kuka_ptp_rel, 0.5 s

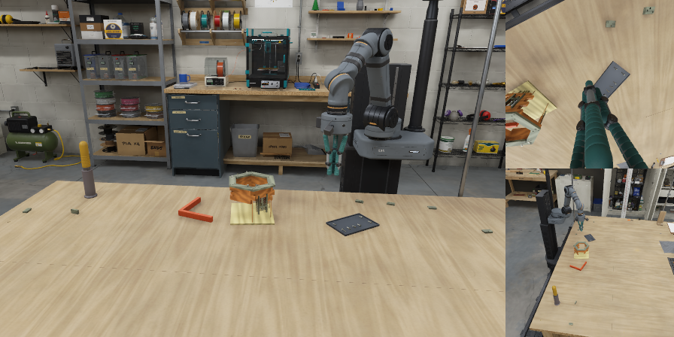R joints 20 22 11 119 -13 58 101, 427 -247 155, 3 1 -100, -35 94 0, 12. Torso joints 681. Base. Camera 1674 -421 595, -94 -8 -33, -9 100 0

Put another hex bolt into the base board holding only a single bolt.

PTP_REL {A1 -8.64, A2 2.16, A3 13.79, A4 -2.11, A5 13.75, A6 -16.32, A7 19.67}
